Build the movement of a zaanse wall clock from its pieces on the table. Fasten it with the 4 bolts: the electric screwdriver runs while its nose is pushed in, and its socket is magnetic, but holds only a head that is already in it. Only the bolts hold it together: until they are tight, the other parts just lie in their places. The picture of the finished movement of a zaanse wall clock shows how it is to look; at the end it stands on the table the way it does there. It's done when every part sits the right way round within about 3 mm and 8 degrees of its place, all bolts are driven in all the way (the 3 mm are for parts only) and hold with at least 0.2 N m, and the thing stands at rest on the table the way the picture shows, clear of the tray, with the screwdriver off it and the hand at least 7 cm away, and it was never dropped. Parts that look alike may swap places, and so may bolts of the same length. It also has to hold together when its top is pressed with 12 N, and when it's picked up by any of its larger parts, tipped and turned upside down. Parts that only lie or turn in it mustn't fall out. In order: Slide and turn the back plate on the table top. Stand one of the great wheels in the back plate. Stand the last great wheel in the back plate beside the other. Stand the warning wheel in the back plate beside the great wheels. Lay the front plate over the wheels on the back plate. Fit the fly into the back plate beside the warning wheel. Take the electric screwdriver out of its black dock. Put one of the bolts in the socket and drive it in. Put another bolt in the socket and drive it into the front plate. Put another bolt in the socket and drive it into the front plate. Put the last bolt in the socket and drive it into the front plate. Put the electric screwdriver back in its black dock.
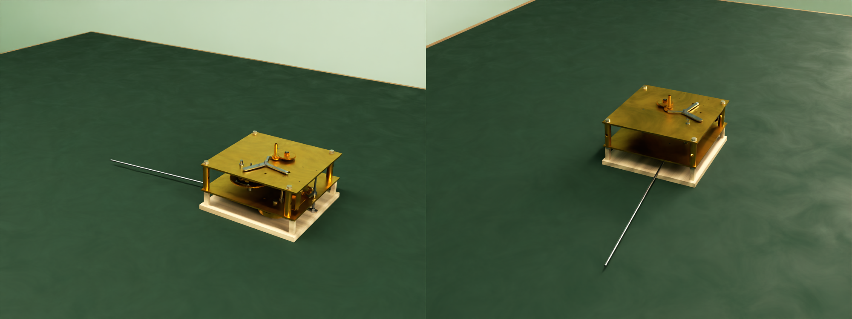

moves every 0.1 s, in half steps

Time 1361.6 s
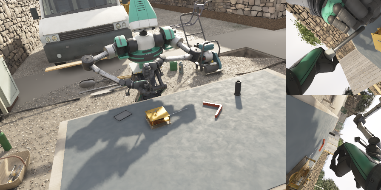C528 R490667565556526422581500558000t518541606i519554607m507544570r490541562l478540556e377617624 L490630550502505400600492502000t535435602i520462568m505463568r491468564l478469560e582635644

Rt500500499m500500501
Rt501500500
hold
Lt498495496
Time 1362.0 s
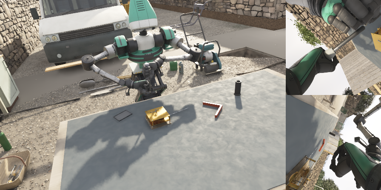C528 R490667565556526422581500558000t518541606i519554607m507543571r490541562l478540557e377617624 L490630550502505400600492502000t535435602i520462568m505463568r491468564l478469560e582635644

Rr500500501
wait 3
Lr500490491
Lt499496498i500494488m500493489
hold
hold
Lr499490491
hold
Li501494488
hold
hold
Lr498490491
Rt499501500
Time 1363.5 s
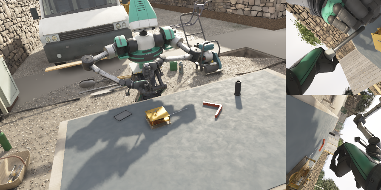C528 R490667565556526422581500558000t518541606i519554607m507543571r490541563l478540557e377617624 L490630550502505400600492502000t535435602i520462568m506463568r491468564l478469560e582635644

hold
hold
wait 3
Li502494488
Lr499490491
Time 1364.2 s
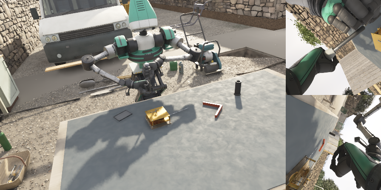C528 R490667565556526422581500558000t518541606i519554607m507543571r490541563l478540557e377617624 L490630550502505400600492502000t535435602i520462568m506463568r491468564l478469560e582635644

Ri500500501
hold
Ri500499500
hold
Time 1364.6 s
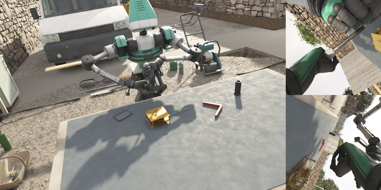C528 R490667565556526422581500558000t517541606i519554608m507543571r490541563l478540557e377617624 L490630550502505400600492502000t535435602i520462568m506463568r491468564l478469560e582635644

Lm499494489
hold
Li501494489
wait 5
Lm500494489
hold
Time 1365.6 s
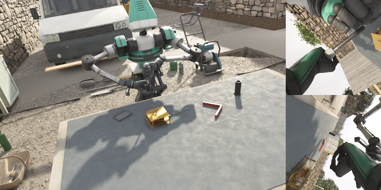C528 R490667565556526422581500558000t517541606i519554608m507543571r490541563l478540557e377617624 L490630550502505400600492502000t535435602i520462568m505463568r491468564l478469560e582635644

L500500500502494500500
L498502500502488500500
L496502499500486500500
L498500500500486500500
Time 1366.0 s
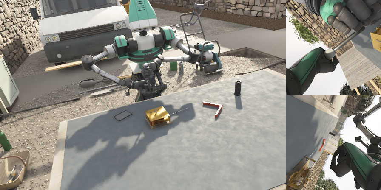C528 R490667565556526422581500558000t517541606i519554608m507543571r490541563l478540557e377617624 L490630549510505401599492509000t535435602i520462568m505463568r491468564l478469560e580638643

Li500494488
L500498500
L502498500500498500500r500490491
Lt499496498
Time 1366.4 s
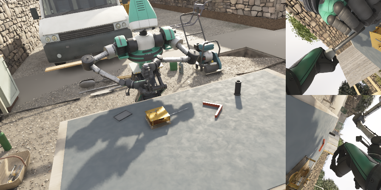C528 R490667565556526422581500558000t517541606i519554608m507543571r490541563l478540557e377617624 L491630549513504401599492513000t535435602i520462568m505463568r491468564l478469560e578639643

hold
Li501494488r499490491
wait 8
Lr498490491
Li502494488
hold
Lt498496497
hold
Lm500493489
Lr499490491
hold
Ll499490488
Lt499496497i501494489
hold
hold
Ll500490488
hold
hold
hold
Lt499496498
hold
hold
hold
hold
Li500494488
hold
hold
hold
hold
Li501494488
hold
Lr500490491
hold
hold
Lr499490491
hold
hold
hold
hold
hold
Li502494488
hold
Lr498490491
hold
Lt498496498
hold
hold
Li501494488
Lr499490491
hold
hold
hold
hold
hold
L498498501502502500500
L496498501502508500500
L494496500500516500500
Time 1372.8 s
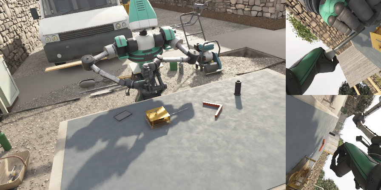C528 R490667565556526422581500558000t517541606i519554608m507543571r490541563l478540557e377617624 L490630549511505401599492511000t535435602i520462568m506463568r491468564l478469560e579639643

L489496501500526500500t499495497
L485498500502532500500
L485498500502534500500i500494489
L487498503502532500500
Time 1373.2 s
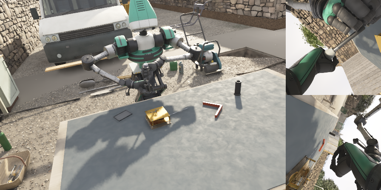C528 R490667565556526422581500558000t517541606i519554608m507543571r490541563l478540557e377617624 L487630549491504401599492491000t535435602i520462568m506463568r491468564l478469560e583631643

L491498502502524500500
L493498502502516500500
hold
hold
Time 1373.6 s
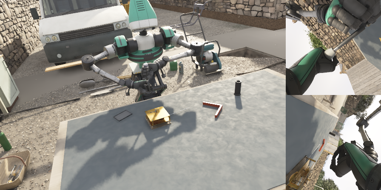C528 R490667565556526422581500558000t517541606i519554608m507543571r490541563l478540557e377617624 L485630550479504402597493479000t535435602i520462568m505463568r491468564l478469560e585624642

L500498500500502500500i501494488
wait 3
Lt499496497r500490491
hold
hold
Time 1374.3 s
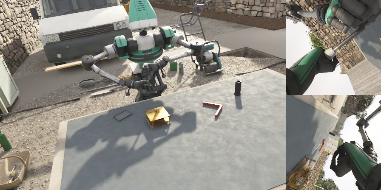C528 R490667565556526422581500558000t517541606i519554608m507543571r490541563l478540557e377617624 L485630550478504403597493478000t535435602i520462568m506463568r491468564l478469560e586623642

hold
Li502494489
Lr499490491
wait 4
Lr498490491
Li501494488l500490487
hold
hold
hold
Lt498496498
hold
hold
hold
Li500494488
hold
Ll500490488
hold
hold
Lr499490492
Li501494488
hold
hold
hold
Lr500490491
Lm499494489
Lt499496497i502494488
hold
hold
Lr499490491
hold
Ll499490488
Lm500494489
L500498502
L497498505500506498500i501494489r498490491
L494498509499514498500
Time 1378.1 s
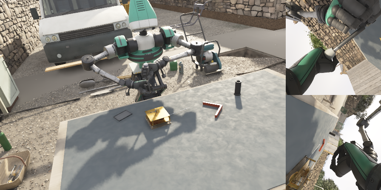C528 R490667565556526422581500558000t517541606i519554608m507543571r490541563l478540557e377617624 L484630550477504403597492477000t535435602i520462568m505463568r491468564l478469560e586622642

L491498510497522495500
L488498514497526495500t499497498
L486498515497528495500
L485498517497530495500
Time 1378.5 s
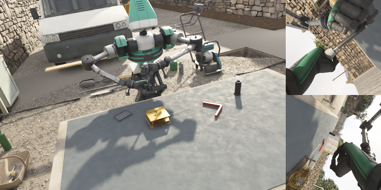C528 R490667565556526422581500558000t517541606i519554608m507543571r490541563l478540557e377617624 L482630553461502408591489461000t535435602i520462568m505464568r491468564l478469560e586610640

L486498515497530495500l500490488
L488498515497530495500
L486498513497530495500
L487498511497528495500
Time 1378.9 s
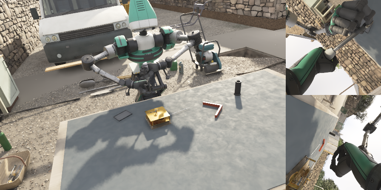C528 R490667565556526422581500558000t517541606i519554608m507543571r490541563l478540557e377617624 L478630556443500418581485443000t535435602i520462568m505464568r491468564l478469560e583601638

L484498513497528495500t499496498
L486500513497528495500i500494488r499490491
L489498510497524497500
L492498506499518498500
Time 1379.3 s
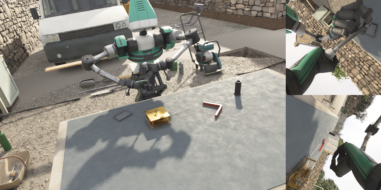C528 R490667565556526422581500558000t517541606i519554608m507543571r490541563l478540557e377617624 L475630559428500430568481429000t535435602i520462568m505463568r491468564l478469560e578598636

hold
hold
L500498502r500490491
hold
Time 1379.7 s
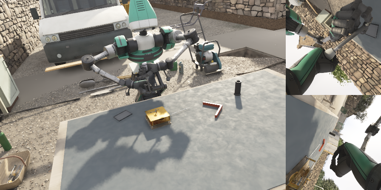C528 R490667565556526422581500558000t517541606i519554608m507543571r490541563l478540557e377617624 L474629559425500433565481427000t535435602i520462568m505463568r491468564l478469560e576598635

Li501494488m501494489
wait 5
Lm500494489r499491490
hold
hold
Lm499493489
Li501494489
hold
Lr498490491
hold
hold
hold
Lr499490491
hold
hold
Lm500493489
hold
hold
hold
hold
Lr500490491
L500500502
L501502502
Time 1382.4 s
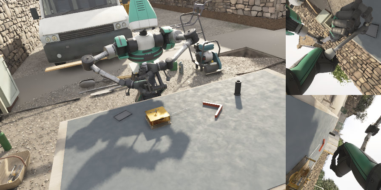C528 R490667565556526422581500558000t517541606i519554608m507543571r490541563l478540557e377617624 L474630559426500433566481427000t535435602i520462568m505463568r491468564l478469560e577598635

L502502500i502494488
L504502501
L502502500
L502502500m501493489
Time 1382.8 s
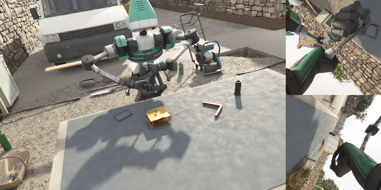C528 R490667565556526422581500558000t517541606i519554608m507543571r490541563l478540557e377617624 L475630559426500433566481427000t535435602i520462568m505463568r491468564l478469560e577598635

Lr499490491
L500500502i501494489
hold
L500500502500500498500m500493489
Lr498490492
hold
Lm499493489
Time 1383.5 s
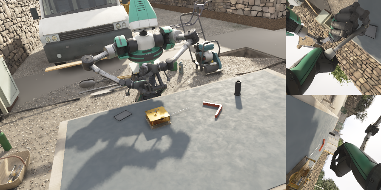C528 R490667565556526422581500558000t517541606i519554608m507543571r490541563l478540557e377617624 L475631559426500433565480427000t535435602i520462568m505463568r491468564l478469560e577598635

Li500494488
hold
hold
Lr499490491
hold
Lt498496497
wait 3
Lt499496498i501494488
hold
Lm500493489
hold
Lr500490491
hold
hold
Li502494489
hold
hold
L500498500r499491491
hold
hold
Li501494488
hold
hold
L500500500
Lr498491491
L500500500
Lm501493489
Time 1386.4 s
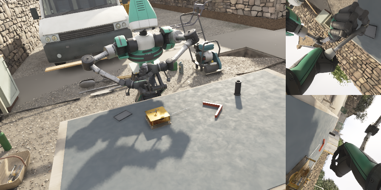C528 R490667565556526422581500558000t517541606i519554608m507543571r490541563l478540557e377617624 L475631559426500433565480427000t535435602i520462568m505463568r490468564l478469560e577598635

L501500502
L501502502i500494489
hold
L500500500m500493489r499490491
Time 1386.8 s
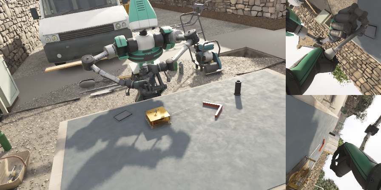C528 R490667565556526422581500558000t517541606i519554608m507543571r490541563l478540557e377617624 L475632559426500433565480427000t535435602i520462568m506463568r490468564l478469560e577599635

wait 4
Li501494488m499493489
Lr500490491
hold
hold
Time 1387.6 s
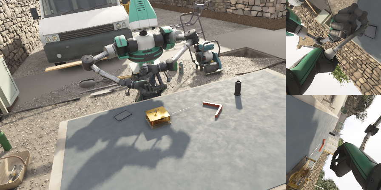C528 R490667565556526422581500558000t517541606i519554608m507543571r490541563l478540557e377617624 L475632559426500433565480427000t535435602i520462568m505463568r491468564l478469560e577599635

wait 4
Lm500493489r499490491
hold
Lt499496497
hold
Li502494489
hold
hold
Lr498490491
hold
hold
Li501494488
Lt499497498
hold
Lr499490491
hold
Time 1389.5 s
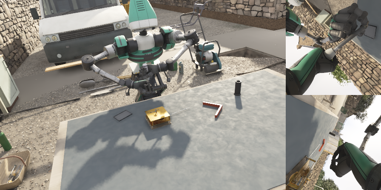C528 R490667565556526422581500558000t517541606i519554608m507543571r490541563l478540557e377617624 L475632559426500433565480427000t535435601i520462568m505463568r491468564l478469560e577599635

L500494502
L500492502
L500492502i500494489
hold
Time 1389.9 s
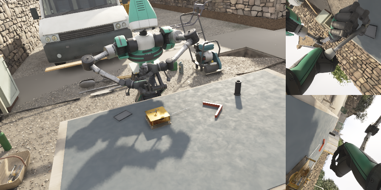C528 R490667565556526422581500558000t517541606i519554608m507543571r490541563l478540557e377617624 L475631559426500433565480427000t535435601i520462568m505463568r491468564l478469560e577598635

hold
L500496502m501493490
hold
hold
hold
Lm500493489r500490491
Li501494488
hold
hold
Lt499496498r499490491
Lm499493489
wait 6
Lr498490491
hold
hold
hold
hold
Lm500494489
hold
hold
Lr499490491
hold
Lt498496498i502494489
hold
L500500500
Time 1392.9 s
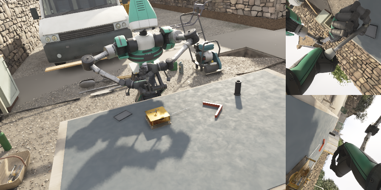C528 R490667565556526422581500558000t517541606i519554608m507543571r490541563l478540557e377617624 L475630559426500433565480427000t535435602i520462568m505463568r491468564l478469560e577598635

L500502500
L498504500r500490491
Lm501493489
L500500500i501494488
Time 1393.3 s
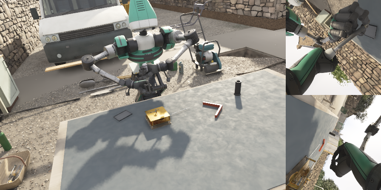C528 R490667565556526422581500558000t517541606i519554608m507543571r490541563l478540557e377617624 L475631559425500433565480427000t535435602i520462568m506463568r491468564l478469560e577599635

hold
hold
L502500500
Lm500494489r499490491
L500500502t499495497
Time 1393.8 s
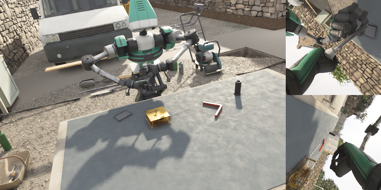C528 R490667565556526422581500558000t517541606i519554608m507543571r490541563l478540557e377617624 L475631559426500433565480427000t535435602i520462568m506463568r491468564l478469560e577599635

L500500502i500494489
Lm499493489
Lr498490492
hold
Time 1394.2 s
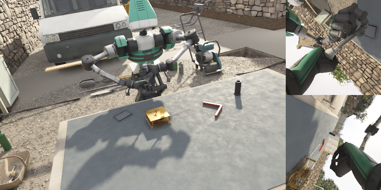C528 R490667565556526422581500558000t517541606i519554608m507543571r490541563l478540557e377617624 L475632559426500433565480427000t535435602i520462568m505463568r491468564l478469560e577599635

hold
hold
hold
Li501494488r499490491
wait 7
Lm500494489
hold
hold
Li502494488
Lt499496497r500491491
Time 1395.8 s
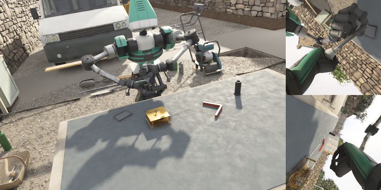C528 R490667565556526422581500558000t517541606i519554608m507543571r490541563l478540557e377617624 L475632559426500433565480427000t535435602i520462568m505463568r491468564l478469560e577599635

hold
hold
Lt498496497
hold
Li501494489
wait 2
Lm501493489r499490491
hold
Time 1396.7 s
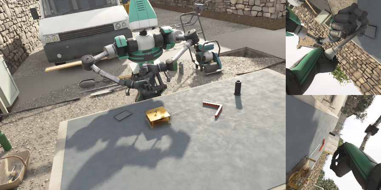C528 R490667565556526422581500558000t517541606i519554608m507543571r490541563l478540557e377617624 L475632559426500433565480427000t535434601i520462568m506463568r491468564l478469560e577599635

hold
L500500500i500494488
hold
L500502502t499497498m500493489
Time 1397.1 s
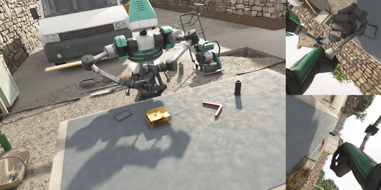C528 R490667565556526422581500558000t517541606i519554608m507543571r490541563l478540557e377617624 L475632559426500433565480427000t535434601i520462568m506463568r491468564l478469560e577599635

Lr498491491
hold
Lm499493489
L500496500
L500494500
L500490502
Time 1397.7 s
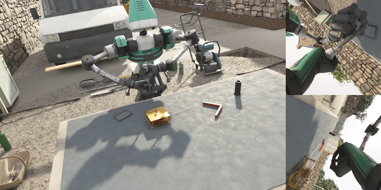C528 R490667565556526422581500558000t518541606i519554608m507543571r490541563l478540557e377617624 L475632559426500433565480427000t535435601i520462568m505463568r490468564l478469560e577599635

L500490502t499497499i501494488r499490491
L500488502
L500490502
L500490502
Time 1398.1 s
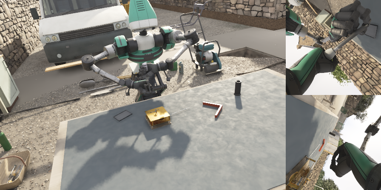C528 R490667565556526422581500558000t517541606i519554608m507543571r490541563l478540557e377617624 L475630559426500433566480427000t535435602i520462568m505463568r491468564l478469560e577598635

Ri500499499 L499492504
L500498500r500490491
L500502500t499496497
hold
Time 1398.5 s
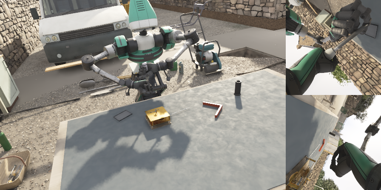C528 R490667565556526422581500558000t517541606i519554608m507543571r490541563l478540557e377617624 L475630559426500433565480427000t535435602i520462568m505463568r491468564l478469560e577598635

Lm500493489
Li502494489
hold
hold
Lr499490491
hold
Li501494489
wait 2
Lr498490491
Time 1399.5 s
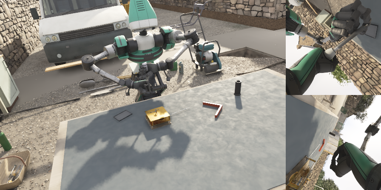C528 R490667565556526422581500558000t517541606i519554608m507543571r490541563l478540557e377617624 L475630559426500433565480427000t535435602i520462568m505463568r491468564l478469560e577598635

hold
hold
Li500494488
hold
hold
Lm501493489
Lr499490491
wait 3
Lm500494489
Li501494489
hold
hold
Lm499493489
hold
Lr500490491
hold
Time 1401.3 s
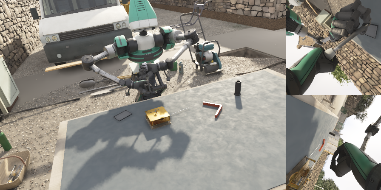C528 R490667565556526422581500558000t517541606i519554608m507543571r490541563l478540557e377617624 L475630559426500433565480427000t535435602i520462568m505463568r491468564l478469560e577598635

hold
Lt498496498
hold
Lr499490491
hold
hold
Lm500494489
hold
Li502494488
hold
Lt499495497
Lr498490491
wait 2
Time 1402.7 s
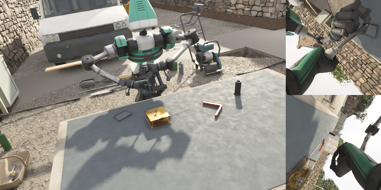C528 R490667565556526422581500558000t517541606i519554608m507543571r490541563l478540557e377617624 L475630559426500433565480427000t535435602i520462568m505464568r490468564l478469560e577598635

Li501494488
hold
hold
Lr499490491
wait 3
Lm501493489
hold
Li500494488
hold
hold
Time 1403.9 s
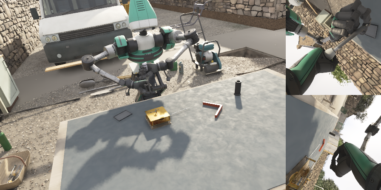C528 R490667565556526422581500558000t517541606i519554608m507543571r490541563l478540557e377617624 L475630559426500433565480427000t535435602i520462568m506463568r491468564l478469560e577598635

Lm500493489
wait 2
Lm499493489
Lr500490491
hold
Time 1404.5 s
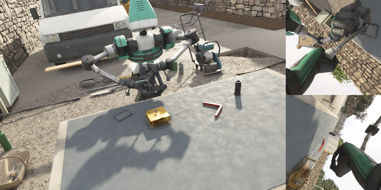C528 R490667565556526422581500558000t517541606i519554608m507543571r490541563l478540557e377617624 L475630559426500433565480427000t535434602i520462568m505463568r491468564l478469560e577598635

Lt499496497i501494489
hold
hold
hold
Lr499490491
Lt499496498
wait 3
Li502494488m500493489
Lr498490491
R500498502t501506497i501494497 L500496500
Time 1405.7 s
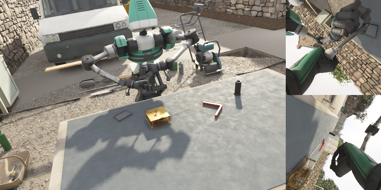C528 R490667565556526422581500558000t518541606i519553607m507543571r490541563l478540557e377617624 L475630559426500433565480427000t535435602i520462568m505463568r491468564l478469560e577598635

R497498505t502515491i503487491m500500499r500500498l501500499 L500496498
R494498509t502512492i503489492r500500499 L500496492502496500500
R490498514t501505496i501495497m500500501r500500501l500500501 L499500479502490500500
R483496516502504499500t500496500i499504500m500500502r500499503 L499506463504482501500i501494488
